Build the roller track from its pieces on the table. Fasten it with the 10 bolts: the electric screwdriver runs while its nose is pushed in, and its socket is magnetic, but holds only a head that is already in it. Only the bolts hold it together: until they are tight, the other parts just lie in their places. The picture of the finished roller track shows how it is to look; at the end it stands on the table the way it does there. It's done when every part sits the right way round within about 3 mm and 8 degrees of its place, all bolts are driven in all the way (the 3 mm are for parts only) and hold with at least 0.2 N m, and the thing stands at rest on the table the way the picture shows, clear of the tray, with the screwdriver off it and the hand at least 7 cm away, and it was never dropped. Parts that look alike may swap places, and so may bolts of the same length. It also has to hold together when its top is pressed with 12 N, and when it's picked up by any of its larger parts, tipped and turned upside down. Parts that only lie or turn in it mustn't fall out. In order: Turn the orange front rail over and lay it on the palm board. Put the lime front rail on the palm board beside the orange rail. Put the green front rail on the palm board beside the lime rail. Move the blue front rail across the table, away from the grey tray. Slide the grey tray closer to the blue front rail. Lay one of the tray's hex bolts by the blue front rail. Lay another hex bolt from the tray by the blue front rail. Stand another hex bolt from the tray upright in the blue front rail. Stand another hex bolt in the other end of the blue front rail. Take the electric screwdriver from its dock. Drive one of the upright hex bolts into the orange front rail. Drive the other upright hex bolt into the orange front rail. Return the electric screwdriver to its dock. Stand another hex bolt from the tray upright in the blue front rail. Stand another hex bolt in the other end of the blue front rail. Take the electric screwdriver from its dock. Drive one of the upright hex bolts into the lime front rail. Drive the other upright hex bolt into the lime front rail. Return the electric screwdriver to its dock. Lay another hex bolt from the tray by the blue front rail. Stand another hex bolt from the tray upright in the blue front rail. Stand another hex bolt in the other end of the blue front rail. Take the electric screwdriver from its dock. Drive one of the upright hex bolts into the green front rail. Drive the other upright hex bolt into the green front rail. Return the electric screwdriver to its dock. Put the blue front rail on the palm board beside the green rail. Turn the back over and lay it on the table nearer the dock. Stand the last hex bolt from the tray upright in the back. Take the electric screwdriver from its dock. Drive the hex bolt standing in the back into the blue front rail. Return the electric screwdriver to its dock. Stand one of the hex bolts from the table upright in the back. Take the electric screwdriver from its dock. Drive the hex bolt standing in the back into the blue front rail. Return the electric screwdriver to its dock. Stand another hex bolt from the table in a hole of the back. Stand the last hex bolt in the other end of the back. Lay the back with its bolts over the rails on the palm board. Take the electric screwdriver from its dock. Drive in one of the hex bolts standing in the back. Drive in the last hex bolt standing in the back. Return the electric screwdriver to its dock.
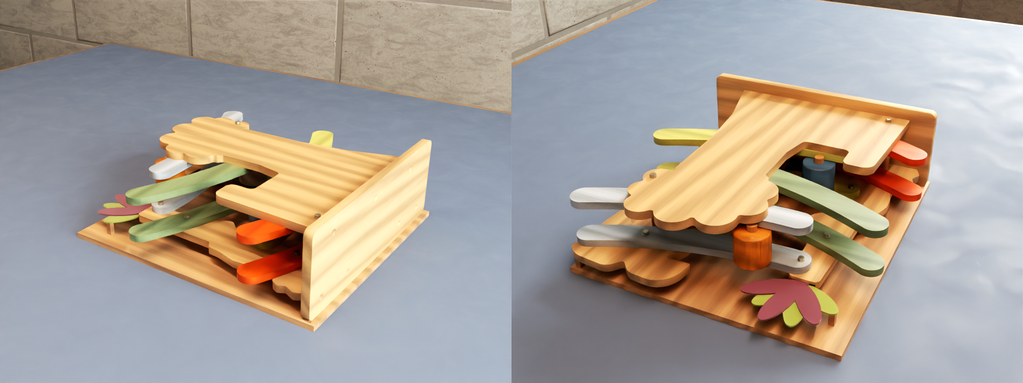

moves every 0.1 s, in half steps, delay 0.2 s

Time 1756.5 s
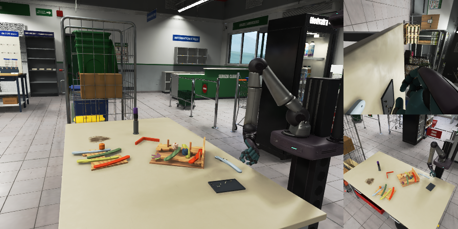C513 R595625534435567463543492410005t518533607i518561608m506543574r490540566l479539560e619502581

R458492480495538478500
R460492481497540479500
R461494479496542481500
R464492481496542481500
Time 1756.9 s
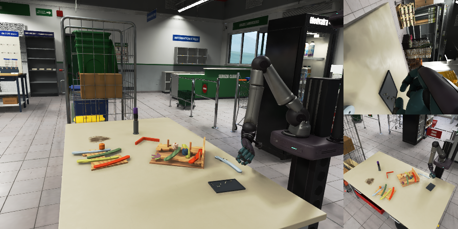C513 R587624531439575476519485403005t518533607i518561608m506543574r490540566l479539560e621500577

R466492482497542483500
R467492485497542483500
R468494486495542485500
R473496487495542485500
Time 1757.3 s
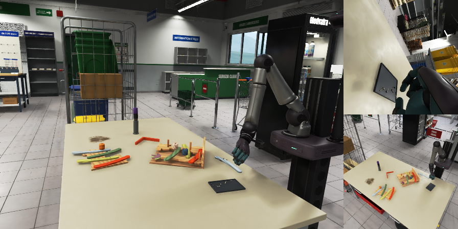C513 R580623528443582489493482402005t518533607i518561608m506543574r490540566l479539560e623498573

R476498489494544487500
R478500490496544488500
R479502491496544488500
R481504490495544489500
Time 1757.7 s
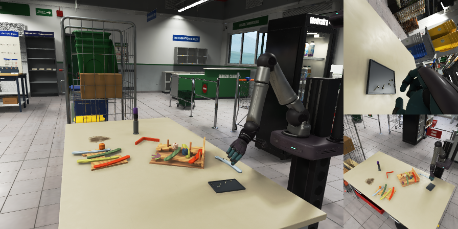C513 R576623526450587500466481408005t518533607i518561608m506543574r490540566l479539560e624497567

R484506492495544489500
R486508493495544489500
R487508494495544489500
R488510492492544490500
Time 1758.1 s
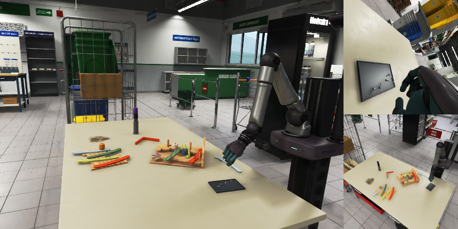C513 R573624525457590510442481421005t518533607i518561608m506543574r490540566l479539560e625497559

R491510492491544492500
R492510495493546493500
R493510496493546493500
R497512498493546493500
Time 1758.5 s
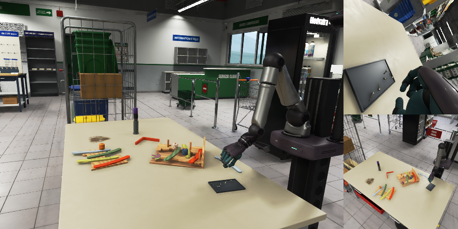C513 R571626523466593515422482440005t518533607i518561608m506543574r490540566l479539560e627498551

R498512496491544492500
R499514497491544492500
R499512494490544493500e501512465
R502514497492544495500
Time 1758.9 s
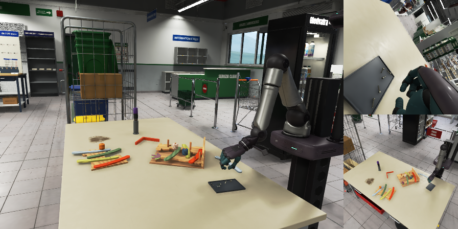C513 R570628523474595519410483460005t518533607i518561608m506543574r490540566l479539560e628499545

R502514497489544495500
R502514497489544495500
R502516497489544495500
R502516497489544495500
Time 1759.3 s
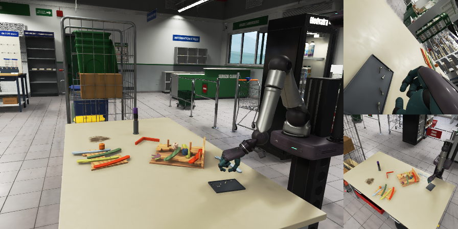C513 R570631521484597518402486490005t518533607i518561608m506543574r490540566l479539560e628502538

R502516497486544496500
R502516497486544496500
R502518497486544496500
R502518497486542496500
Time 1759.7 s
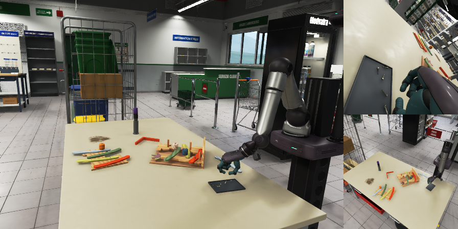C513 R571634520491599514402489517005t518533607i518561608m506543574r490540566l479539560e626505535

R501518496485540497500
R498516496485536497500
R498514496487532498500
R497510498489524498500
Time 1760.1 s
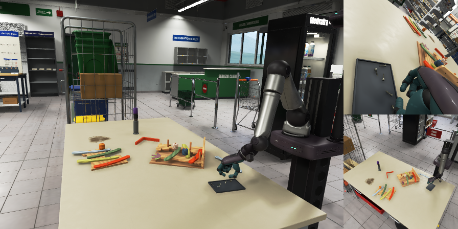C513 R571638519496600507409493541005t518533607i518561608m506543574r490540566l479539560e623508534

R498506499494514498500
hold
R501500503500502500500
hold
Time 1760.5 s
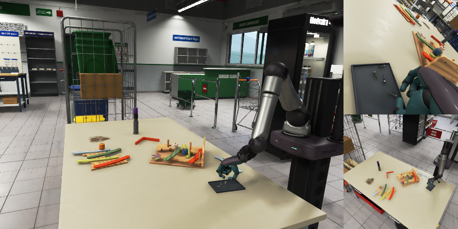C513 R571639518497600502416497554005t518533607i518561608m506543574r490540566l479539560e622509534

hold
R502500501
hold
hold
hold
R501498503
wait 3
R500502500500496500500
R498508499500492500500
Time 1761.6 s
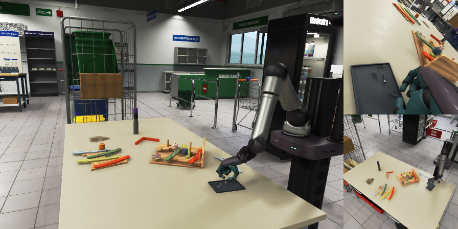C513 R571640518497600502416497554005t518533607i518561608m506543574r490540566l479539560e622509534

R497514498500488500500
R496518495497486501500
R498516496
R502512497500494500500
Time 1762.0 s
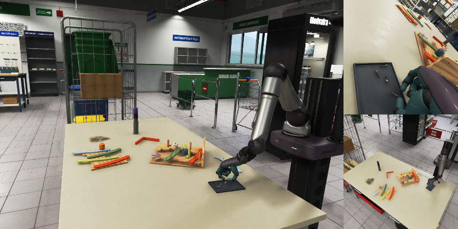C513 R570642517497600502413497549005t518533607i518561608m506543574r490540566l479539560e621511533

R507506497500498500500
R511502495i499500501
R514502493
R518502490
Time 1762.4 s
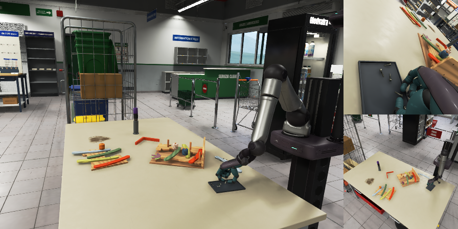C513 R570643516497600502412496547004t518533606i519561607m506543574r490540566l479539560e620511532

R518500490
R515498491t499500500
R509492497
R503488502500504500500
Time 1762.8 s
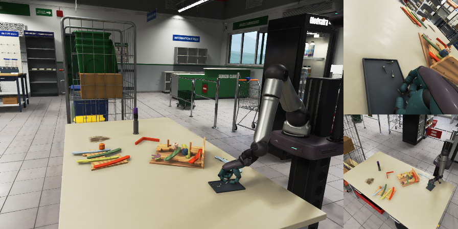C513 R573643514497600501412497547004t518533606i518561608m506543574r490540566l479539560e622511531

R501486506500512500500
R499486504500524500500
R501490503500532500500
R501492503500540500500
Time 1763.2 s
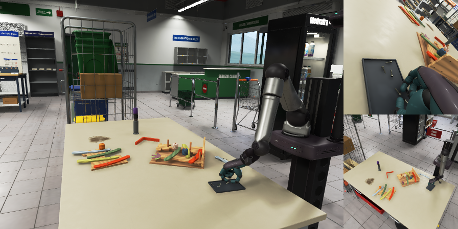C513 R573641515497600502415497552004t517533606i518561608m506543574r490540566l479539560e622510531

R501494503500542500500
R499494504500544500500
R501494503500544500500
R501492503500544500500
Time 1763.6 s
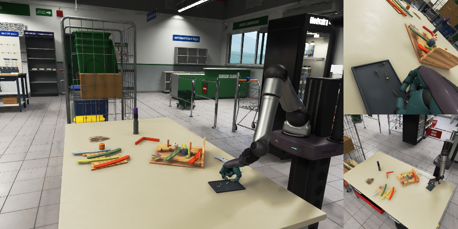C513 R573640515497600502430496571004t517533606i518561608m506543574r490540566l479539560e620512531

R501494503500536500500
R501496503500528500500
hold
hold
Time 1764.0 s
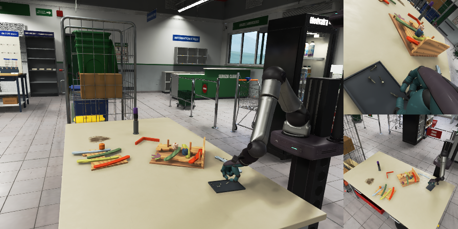C513 R573639515498600503447496585004t517533606i518561608m506543574r490540566l479539560e618514531

R501498503498502499500
hold
hold
R502498501500500500500
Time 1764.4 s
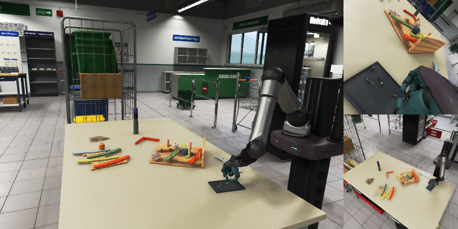C513 R573639515498600503450497587004t517533606i518561608m506543574r490540566l479539560e618515531

hold
hold
hold
hold
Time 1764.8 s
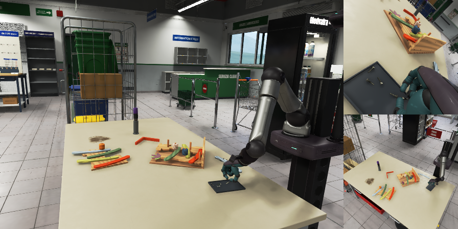C513 R573639515498600503450497587004t517533606i518561608m506543574r490540566l479539560e618515531

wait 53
R501500503500498500500
R499500504500492500500
R499500504500486500500
R499498504500478500500
R501498506500474500500
R501498506500476500500
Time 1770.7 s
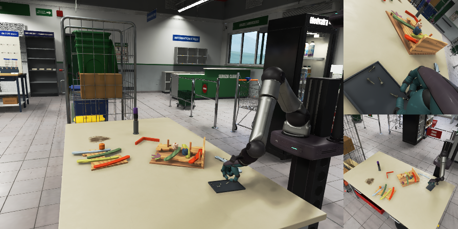C513 R573639515498600503446497584004t517533606i518561608m506543574r490540566l479539560e618514531

R501500506500484500500
hold
hold
hold
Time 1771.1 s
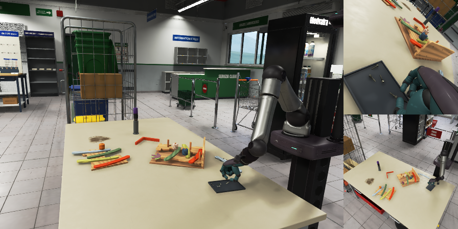C513 R573639516498600503436497577004t517533606i518561608m506543574r490540566l479539560e619513532

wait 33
R500502500499504502500
R497506498499508502500
R495512497500512500500
R495516497500512500500
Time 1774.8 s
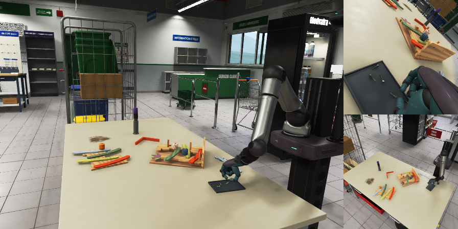C513 R573640516498600503436497577004t517533606i518561608m506543574r490540566l479539560e619513531

R497518498500510500500
R498516499
R498512499500504500500
R500506500
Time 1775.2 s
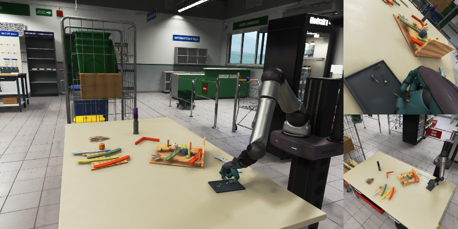C513 R572642515498600503441496581004t517533606i518561608m506543574r490540566l479539560e617516530

hold
R502506501t501500500
hold
Rt501501500i500499500
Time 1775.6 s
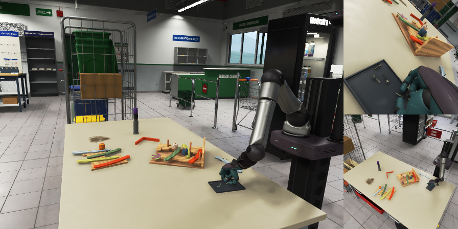C513 R572643514497600503443496582004t517533606i518561608m506543574r490540566l479539560e617517529

Rt501503499i501496499m500500498r500500499l500501499
Rt501505498i501494498m500500497r500500497l501500497
Rt500505498m500500497l501501497
Ri501495498m500500497r500500497
R502498501500500500500t500502499m500500497r500500497l501500498
Ri500496499m500500497l500500498
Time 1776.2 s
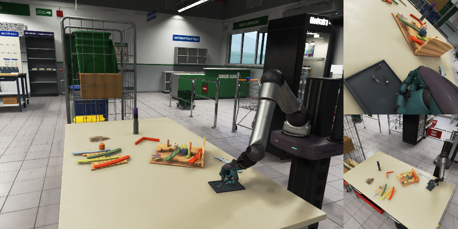C513 R572643515497600504443495582000t518538604i519558606m507543571r490540563l479539557e617517529

Rt500502500m500500497r500500497l500500498
Rt500502500i500497500m500500497r500500497l500500498
Rt500503500m500500497l500501498
Ri500497499m500500497r500501497l500501498
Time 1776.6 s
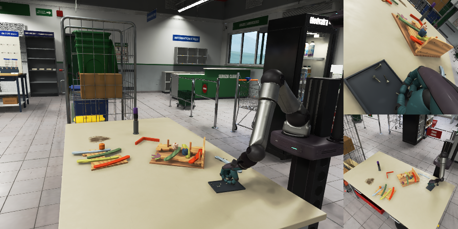C513 R572643514497600504443495582000t518540604i519555606m507543567r490540560l479540554e617517529

R501500503t500498502i500501502l500501498
R502502501498500499500t500497502i500502502m500501502r500502501l500500501
R503504499497500498500t500498501i500501501m500500505r500500504l500499504
R504506501t500503499i500498499
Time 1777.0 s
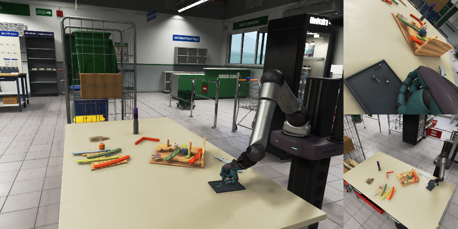C513 R572643515497600504443495582000t518540605i519554607m507543564r490541557l479541552e617517529

Rt500506498i500495498m500500501r500500501l500500501
R503504502i501495498m500501498r500501498l500501498
Rt500502499i500498499m500500497
R502502501m500500498
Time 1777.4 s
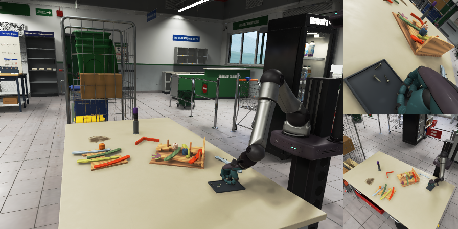C513 R572643514498600502443497582000t518540605i519553607m507544568r490541561l478540555e617517530

R501498503m499500500
R501492503m500500501
R501486503r500500501
R502480501
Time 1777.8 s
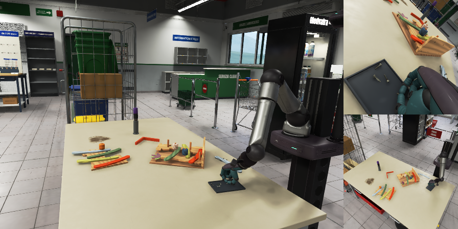C513 R572643514498600502443497582000t518540605i519554607m506544566r490542559l478541553e617517530

R502476501t501503499i501497499m500501500r499500500
R503478499m500501499r499500499
R503482499t501504498i501496498m500501498r500501498l500501499
R502486501t500505498i500495498m500500497r500501498l500501498
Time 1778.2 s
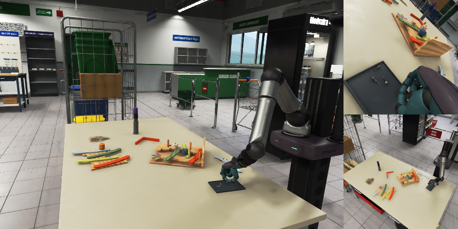C513 R572640514498600502443497582000t518541605i519554607m507544567r490542559l478541553e618514531

Rr500501498
Rm500500498r500501498
Ri501495497
hold
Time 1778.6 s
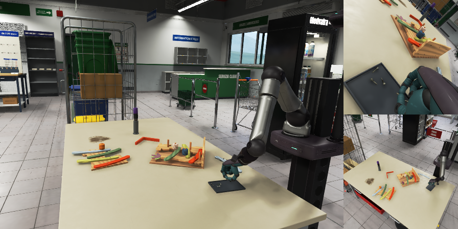C513 R572638514498600502443497582000t518541606i519553607m507544564r490543557l478542552e618513532

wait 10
R501498503500496500500t501504498i501496497
R502498504502492501500t501503498
R502496504503484502500i501497498
R502494504505476503500t500503499
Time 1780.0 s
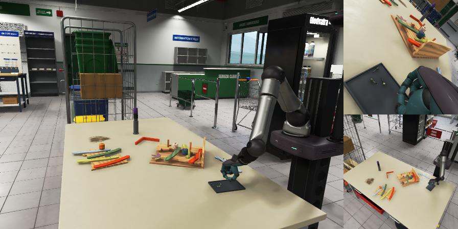C513 R572638514498600503441497581000t518541606i519553607m507545563r490543556l478542551e619513532

R502492504507468504500m500500501
R503488502508462505500t500502499r500499500
R502486501509458508500r500499501
R501484498509456508500l501500501
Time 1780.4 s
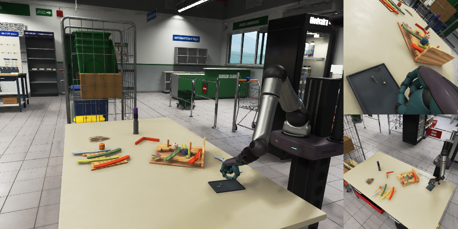C513 R572637515495600506428492569000t518541606i519553608m507545563r490543556l478542551e621511531

R498486499511456509500m500500501
R497486498511456509500
R498488499509456508500
R500488500509456508500
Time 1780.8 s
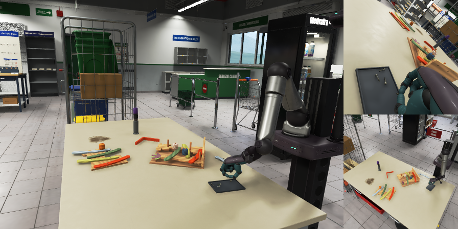C513 R572635514489599510415486551000t518540606i520553607m507545564r490542557l479542552e624509531

R502488501507456507500
R503490502507456507500
R503490502508456505500
R504492505507456504500
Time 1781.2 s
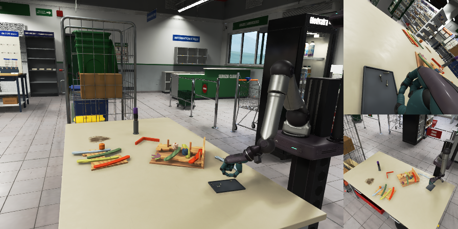C513 R571633514482598511406480526000t518540606i520553607m507545565r490542557l479542552e627507530

R503492507506458506500l500499501
R506494506504460505500
R506494506504462505500
R504492505504462505500
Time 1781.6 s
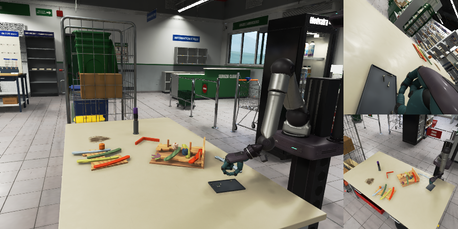C513 R571632515475596510403476497000t518540606i520553607m507545565r490542557l478541553e628504533

R503492507506462506500m500500501
R503494509506462506500
R504496512504462505500
R506496513504462505500
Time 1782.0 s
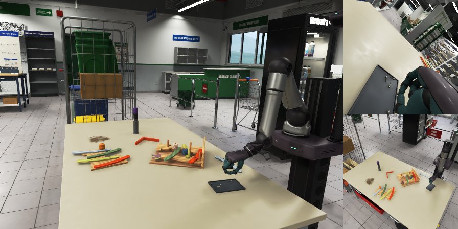C513 R572631515471595507407473474000t518540606i520553607m507545565r490542557l478541553e627503537

R506494513503462507500
R508494513503462507500
R508494513503462507500
R509496515503462507500
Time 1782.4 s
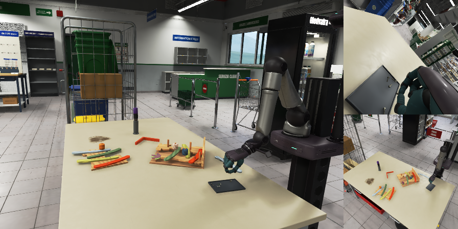C513 R572630517466594502416471453000t518540606i520553607m507545565r490542557l478541553e623503544

R511496517504462508500
R512496518504462508500
R514498519504462508500
R513498520505460511500
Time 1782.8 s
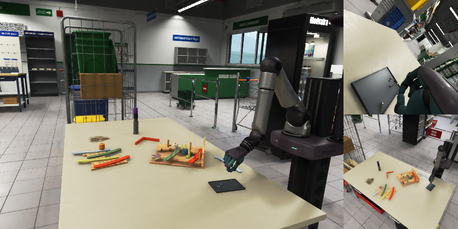C513 R574629519463593498428470437000t518540606i520553607m507545565r490542557l478541553e621503549

R513500523505460511500
R515500522505458511500
R516500523505458511500
R518500524507458512500
